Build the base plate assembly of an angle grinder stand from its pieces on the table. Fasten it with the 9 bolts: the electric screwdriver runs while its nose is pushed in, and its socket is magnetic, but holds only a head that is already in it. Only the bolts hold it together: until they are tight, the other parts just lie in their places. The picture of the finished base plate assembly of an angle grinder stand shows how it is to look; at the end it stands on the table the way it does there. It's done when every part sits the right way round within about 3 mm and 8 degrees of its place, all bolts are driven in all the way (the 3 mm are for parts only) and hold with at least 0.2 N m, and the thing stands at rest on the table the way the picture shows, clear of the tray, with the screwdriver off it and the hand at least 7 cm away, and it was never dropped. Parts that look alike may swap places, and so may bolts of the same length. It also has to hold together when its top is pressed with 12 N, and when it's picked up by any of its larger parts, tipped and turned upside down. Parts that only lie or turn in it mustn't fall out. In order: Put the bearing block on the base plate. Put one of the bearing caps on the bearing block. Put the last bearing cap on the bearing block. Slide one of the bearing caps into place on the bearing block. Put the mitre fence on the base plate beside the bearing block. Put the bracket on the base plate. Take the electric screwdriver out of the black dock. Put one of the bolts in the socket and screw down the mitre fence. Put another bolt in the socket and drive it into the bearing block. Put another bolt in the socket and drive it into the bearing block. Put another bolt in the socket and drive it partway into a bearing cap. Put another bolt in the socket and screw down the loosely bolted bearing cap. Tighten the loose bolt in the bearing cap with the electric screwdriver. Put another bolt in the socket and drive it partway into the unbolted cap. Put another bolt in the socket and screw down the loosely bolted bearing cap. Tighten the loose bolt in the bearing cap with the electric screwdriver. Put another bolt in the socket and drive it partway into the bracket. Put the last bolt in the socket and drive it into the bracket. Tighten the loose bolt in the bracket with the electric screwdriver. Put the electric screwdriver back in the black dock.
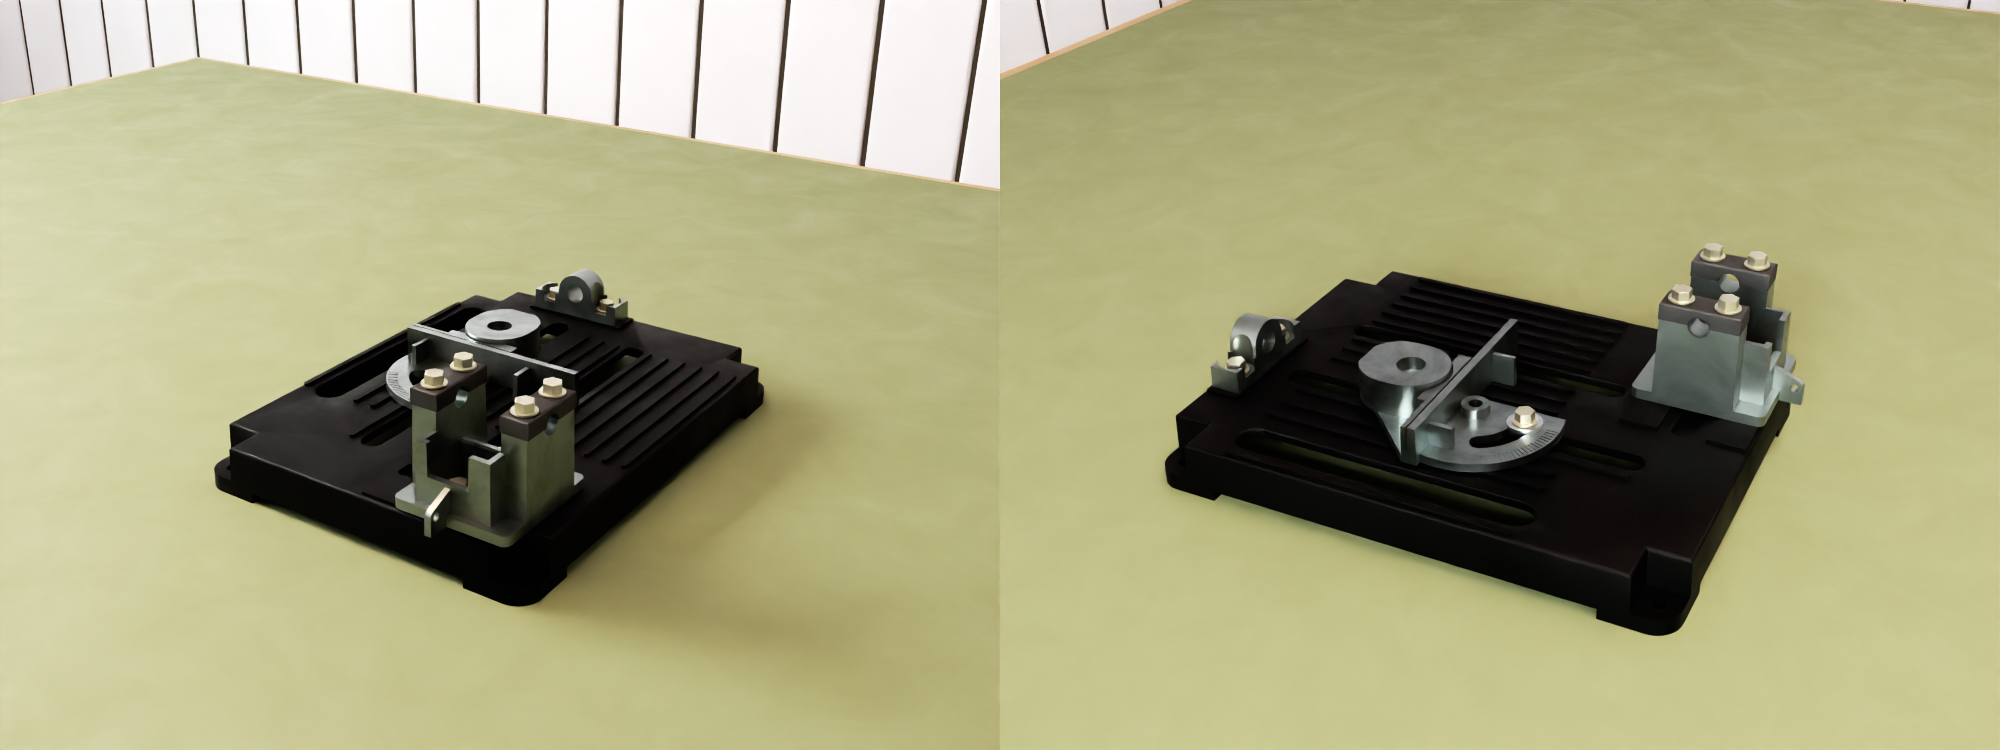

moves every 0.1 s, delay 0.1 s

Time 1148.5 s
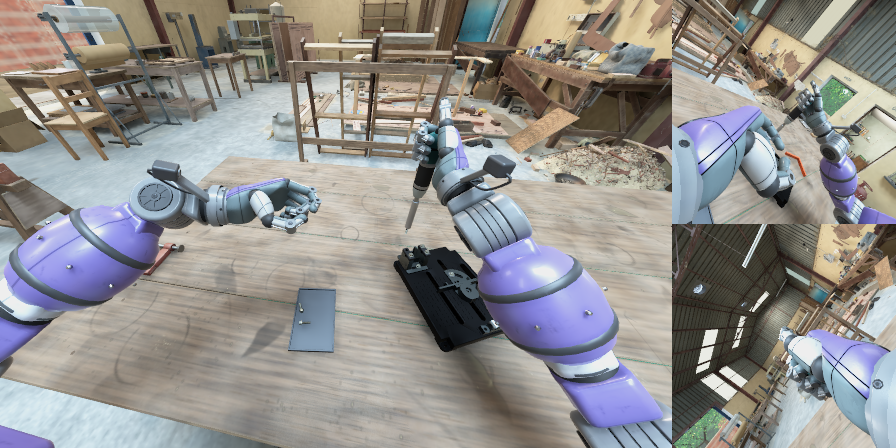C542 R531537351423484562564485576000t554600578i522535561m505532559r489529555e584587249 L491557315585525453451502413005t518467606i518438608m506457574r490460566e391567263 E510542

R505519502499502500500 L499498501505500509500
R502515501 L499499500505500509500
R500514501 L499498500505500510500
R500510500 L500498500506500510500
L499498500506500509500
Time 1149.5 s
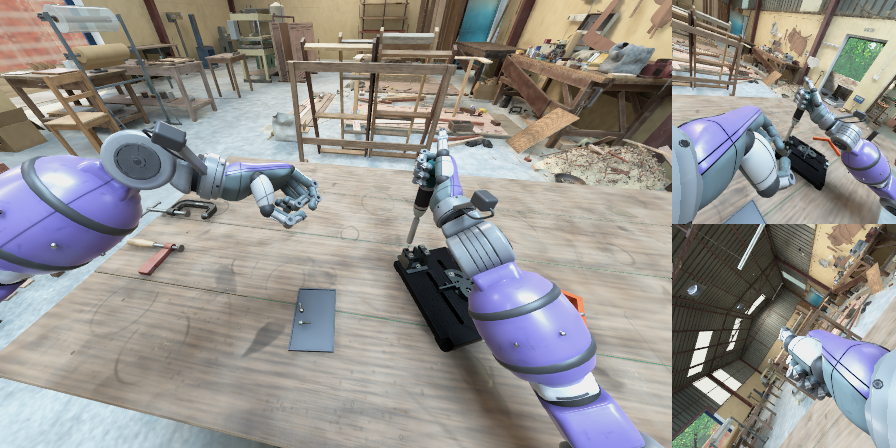C542 R534548352425485564566486574000t554600578i522535561m505532559r489529555e581592243 L490557316569561461450502413005t518467606i518438608m506457574r490460566e389556270 E510542

R500500500 L501498500506500509500
L500499500505500509500
L500499499504500508500
L500499499503500505500
hold
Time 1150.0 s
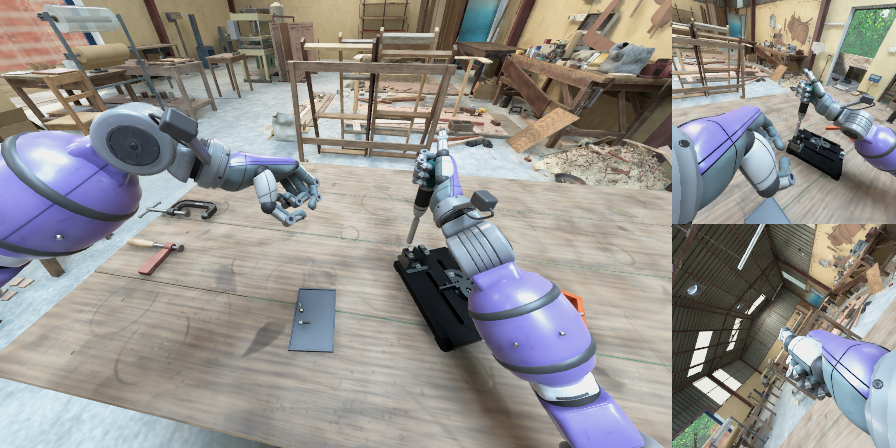C542 R534548352425485564566486574000t554600578i522535561m505532559r489529555e581593243 L490557316557575468450501413005t518467606i518438608m506457574r490460566e391553274 E510542

hold
hold
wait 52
R500500500
R501501500
R501503499
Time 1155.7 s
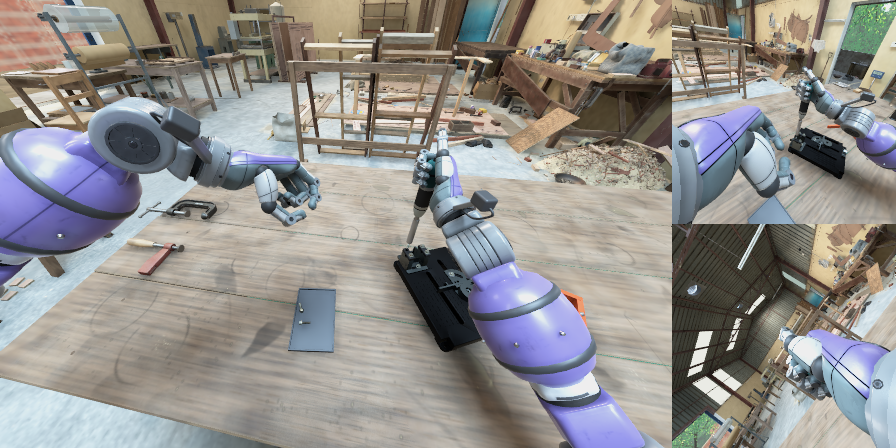C542 R534548352425485564566486574000t554600578i522535561m505532559r489529555e581593243 L490557316556577469450502413005t518467606i518438608m506457574r490460566e391552275 E510542

R500503499
R499503500
R500503500
R500503500
R500503500
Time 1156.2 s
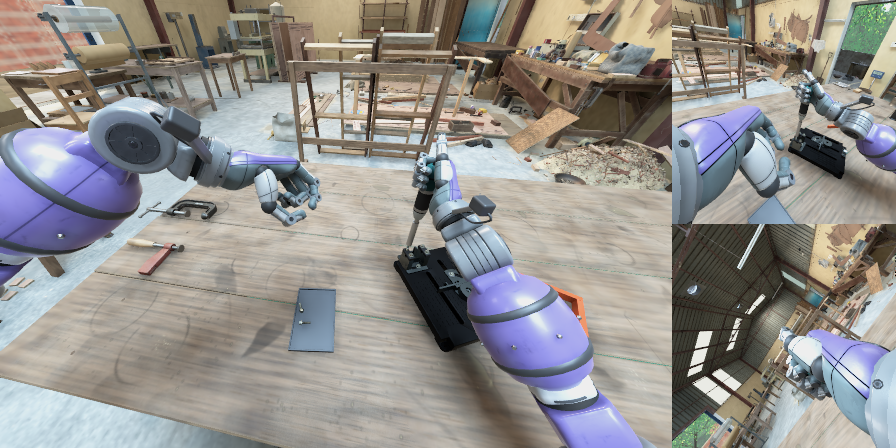C542 R534550352425485564566486574000t554600578i522535561m505532559r489529555e580593242 L490557316556577469450502413005t518467606i518438608m506457574r490460566e391552275 E510542

R499503500
R499503500
R500504500
R500504500
R500503500
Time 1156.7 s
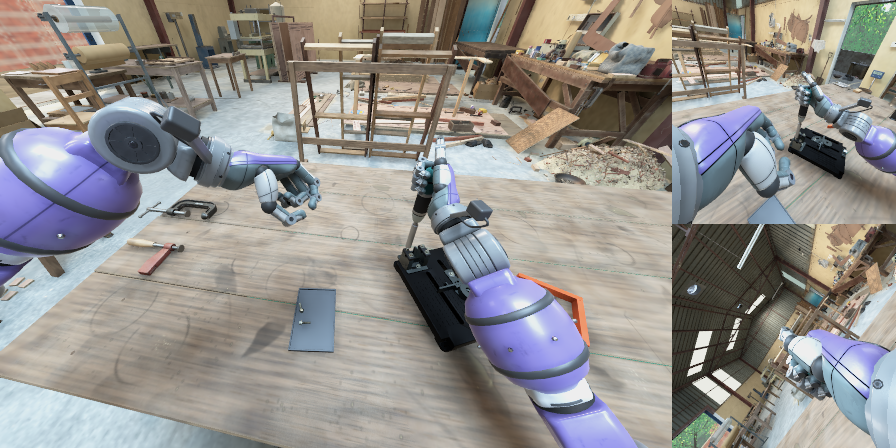C542 R534552352425485564566486574000t554600578i522535561m505532559r489529555e579594241 L490557316556577469450502413005t518467606i518438608m506457574r490460566e391552275 E510542

R500502500
R500501500
R500501500
hold
hold
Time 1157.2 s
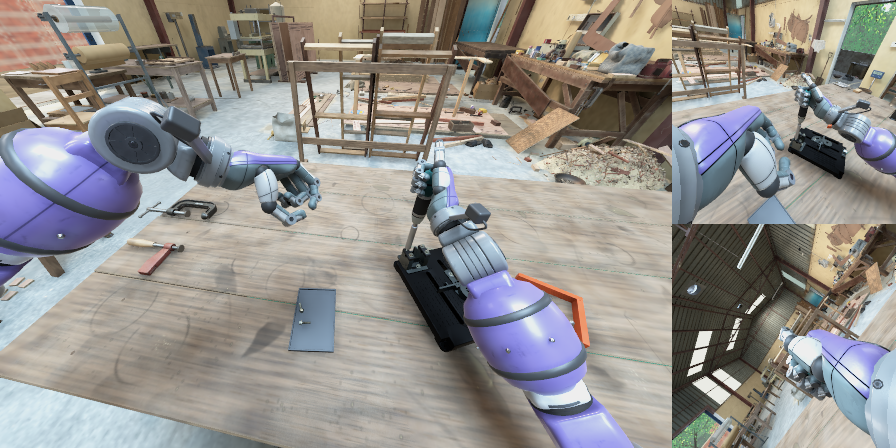C542 R534553352425485564566486574000t554600578i522535561m505532559r489529555e579595241 L490557316556577469450502413005t518467606i518438608m506457574r490460566e391552275 E510542

R499500500
Re503499500
R500501499
hold
hold
hold
